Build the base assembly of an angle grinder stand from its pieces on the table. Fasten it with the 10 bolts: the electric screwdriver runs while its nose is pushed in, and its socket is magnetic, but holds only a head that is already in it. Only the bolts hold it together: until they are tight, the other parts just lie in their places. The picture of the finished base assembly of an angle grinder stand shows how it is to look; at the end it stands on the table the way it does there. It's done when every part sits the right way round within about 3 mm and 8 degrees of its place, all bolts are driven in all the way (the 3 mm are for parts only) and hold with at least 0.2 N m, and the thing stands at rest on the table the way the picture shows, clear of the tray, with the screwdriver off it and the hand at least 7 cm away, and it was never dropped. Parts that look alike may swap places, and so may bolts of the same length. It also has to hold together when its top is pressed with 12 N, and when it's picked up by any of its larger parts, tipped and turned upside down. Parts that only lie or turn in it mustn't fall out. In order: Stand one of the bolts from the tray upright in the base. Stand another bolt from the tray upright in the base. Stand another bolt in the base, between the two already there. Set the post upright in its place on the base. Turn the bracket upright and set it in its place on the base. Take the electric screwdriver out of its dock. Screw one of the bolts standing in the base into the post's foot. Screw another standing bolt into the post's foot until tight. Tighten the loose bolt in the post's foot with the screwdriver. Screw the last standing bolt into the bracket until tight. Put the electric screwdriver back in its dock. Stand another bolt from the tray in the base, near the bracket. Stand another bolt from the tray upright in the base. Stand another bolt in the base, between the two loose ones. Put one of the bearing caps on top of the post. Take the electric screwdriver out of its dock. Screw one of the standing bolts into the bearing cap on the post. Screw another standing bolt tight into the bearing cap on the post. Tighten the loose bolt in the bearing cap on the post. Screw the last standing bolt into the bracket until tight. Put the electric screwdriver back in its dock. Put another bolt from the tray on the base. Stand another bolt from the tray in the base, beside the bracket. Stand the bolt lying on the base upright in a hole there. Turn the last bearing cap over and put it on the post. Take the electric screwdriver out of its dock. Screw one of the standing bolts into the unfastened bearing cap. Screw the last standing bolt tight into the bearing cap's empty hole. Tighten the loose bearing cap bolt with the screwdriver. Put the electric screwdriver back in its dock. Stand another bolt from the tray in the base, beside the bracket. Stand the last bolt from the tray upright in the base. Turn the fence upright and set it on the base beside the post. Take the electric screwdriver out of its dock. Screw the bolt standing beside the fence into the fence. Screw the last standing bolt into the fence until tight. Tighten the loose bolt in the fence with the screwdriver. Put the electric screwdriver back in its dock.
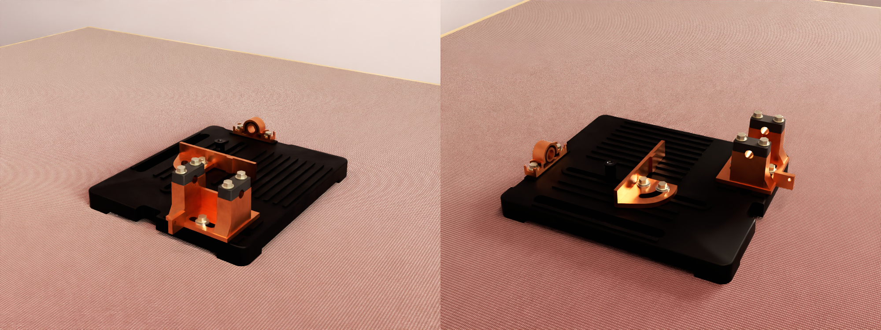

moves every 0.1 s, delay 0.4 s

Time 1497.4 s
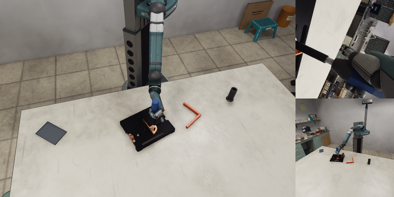C549 R500719407439539431574498433000t564596579i521537585m505532572e513641531

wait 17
R500499501
R499499502
R499500502
R500502501
R500504500
R500505500
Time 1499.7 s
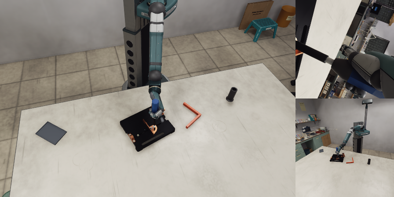C549 R500719407439539431574498433000t564596579i521537585m505532572e513641531

R500505501
hold
R501501500
hold
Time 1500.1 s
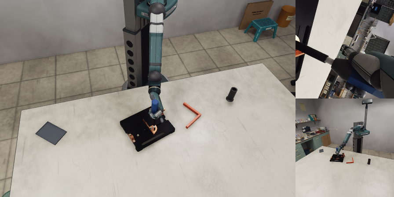C549 R500721407439539431574498433000t564596579i521537585m505532572e513643531

R501500500
hold
R500500501
hold
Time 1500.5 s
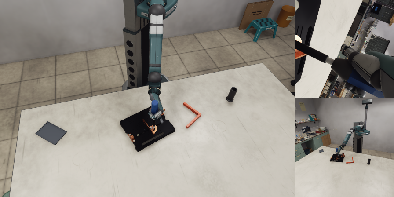C549 R500722407439539431574498433000t564596579i521537585m505532572e513644531

hold
hold
R501501501
hold
hold
R500501500
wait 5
